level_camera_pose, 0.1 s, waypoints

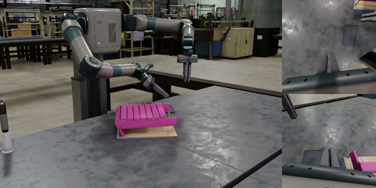R 153 466 1795, 76 65 -2, -8 7 -99, 6. L 305 402 1975, 0 100 0, -97 0 -24, 12. Base. Camera 582, 0 24 97, 100 1 0
R538616699576565498492507401006 L576600744500600500403500476012 B500500500

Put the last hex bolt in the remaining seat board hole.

R531608691555583504485515402000
